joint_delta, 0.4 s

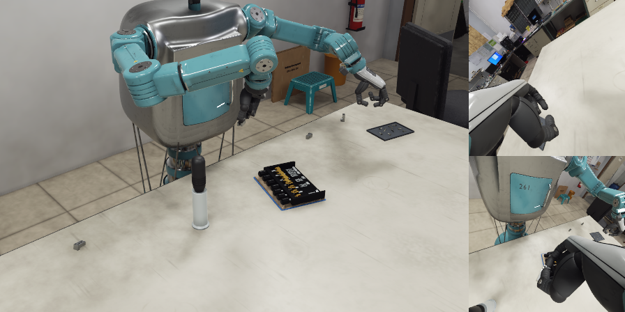R joints 99 28 -73 81 113 -106 -54, 468 -147 263, -10 -32 -94, -47 85 -24, 0, tips 18 37 106, 18 58 107, 6 45 63. L joints 51 66 -39 118 40 -95 76, 501 402 160, 0 0 -100, -77 -64 0, 7, tips 18 -32 106, 18 -63 108, 6 -44 75. Torso joints 255. Base. Camera 1348 -972 823, -65 59 -48, 67 74 0

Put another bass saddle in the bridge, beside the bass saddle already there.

R499503501503500500500501t500505498i501495498m500499500 L501499499503499497501501t500500500i500500500m500500500 B525549501
